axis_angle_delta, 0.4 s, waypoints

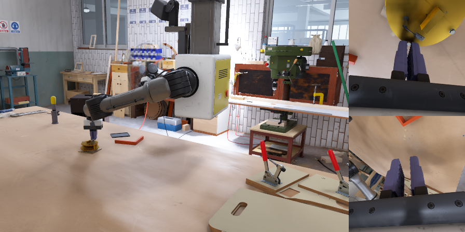R 489 -324 265, -7 60 -80, -34 -77 -54, 14. L 618 44 63, 0 0 -100, 90 44 0, 5. Base. Camera -440 1363 557, 39 -90 -22, -92 -40 1

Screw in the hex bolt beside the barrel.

right position: 0.0 0.0 0.1
left position: -1.3 0.0 0.0; rotation: 0.00 0.00 -1.00 49.1; gripper: 0.6
base: 0.0 0.0 0.0
